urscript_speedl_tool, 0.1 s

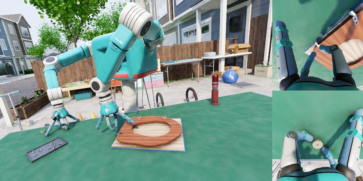R -477 382 769, 0 100 0, -81 0 59, 35, tips 0 -24 111, 96 0 109, 0 25 111, -95 0 110. L -139 322 607, 14 99 -3, 20 0 98, 16, tips 0 15 123, 92 0 112, 0 -15 123, -96 0 109. Base. Camera 382, -3 25 97, 99 12 0

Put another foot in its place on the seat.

speedl(in_tool([0.000, 0.000, 0.000, 0.00, 0.00, 0.00]), a=5) # right
rq_move(203) # right
set_thumb([0.000, 0.020, 0.000]) # right
set_index([0.000, 0.000, 0.000]) # right
set_middle([0.000, -0.010, 0.000]) # right
set_ring([0.000, 0.000, 0.000]) # right
speedl(in_tool([0.000, 0.000, 0.000, 0.00, 0.00, 0.00]), a=5) # left
rq_move(223) # left
set_thumb([0.000, 0.000, 0.000]) # left
set_index([0.023, 0.000, -0.020]) # left
set_middle([0.000, 0.000, 0.000]) # left
set_ring([0.000, 0.000, 0.000]) # left
set_base([0.000, 0.000, 0.00])
